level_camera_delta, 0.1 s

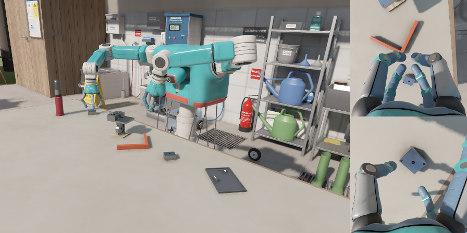R -456 412 1381, 1 100 0, 94 -1 33, 57, tips 0 -35 123, 96 0 109, 0 35 123, -96 0 108. L -80 293 999, -19 95 24, 15 -21 97, 17, tips 0 15 123, 15 0 123, 0 -15 123, -15 0 123. Base. Camera 470, 2 31 95, 100 -6 0

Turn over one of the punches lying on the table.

R500508500500500501501t500500500i500500500m500500500r501500501 L541498479484500487501t500500500i500500500m500500500r501500500 B500500500
